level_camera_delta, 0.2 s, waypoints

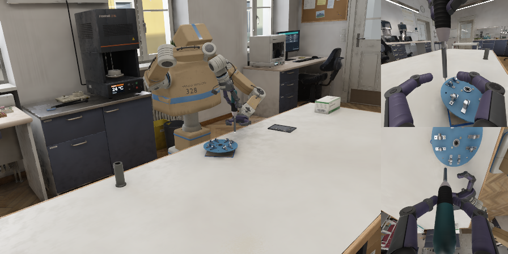R 196 391 1530, 35 92 20, -48 -1 88, 24, tips 0 -19 145, 0 21 146. L 209 509 1563, -34 -1 -94, -94 0 34, 44, tips 0 31 132, 0 -29 131. Base. Camera 643, -2 31 95, 100 7 0

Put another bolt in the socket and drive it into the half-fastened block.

R458516443500514501486t500527487i500461478 L461474449501501500501t500500499i500500500 B500500500
